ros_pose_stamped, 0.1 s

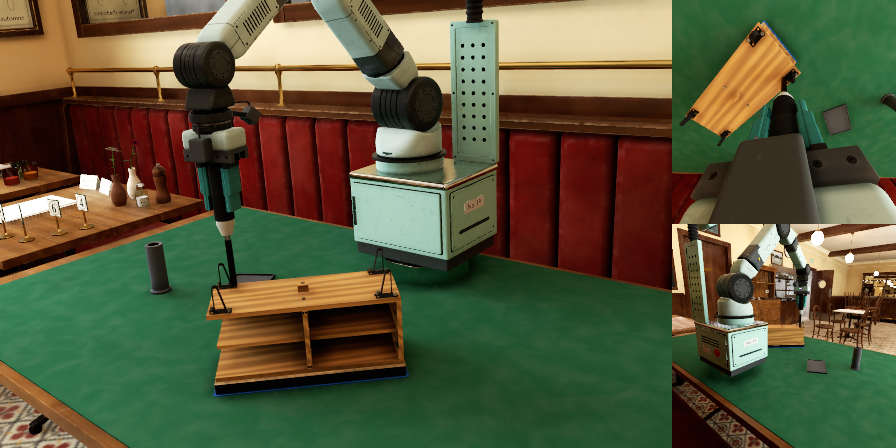R 520 -32 290, 0 0 -100, 24 -97 0, 33. Camera 1178 846 573, -69 -66 -30, -67 74 -8
pose: {position: {x: 0.5202, y: -0.0317, z: 0.2905}, orientation: {x: -0.993, y: -0.122, z: 0.001, w: 0.000}}
gripper: {position: 0.0330}

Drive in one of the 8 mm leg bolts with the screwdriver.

pose: {position: {x: 0.5194, y: -0.0323, z: 0.2855}, orientation: {x: -0.993, y: -0.122, z: 0.001, w: -0.001}}
gripper: {position: 0.0004}
